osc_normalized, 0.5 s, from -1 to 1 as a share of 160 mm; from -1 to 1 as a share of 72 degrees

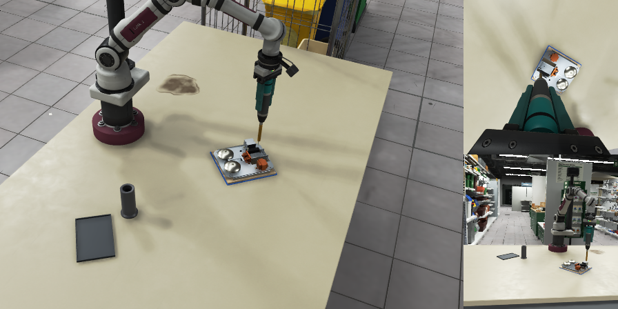R 466 82 961, 0 0 -100, -41 -91 0, 33. Camera 786 -1160 1820, -24 73 -64, 93 36 7

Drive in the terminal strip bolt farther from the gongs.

[0.002, -0.001, -0.011, 0.000, 0.000, 0.000, 0.43]
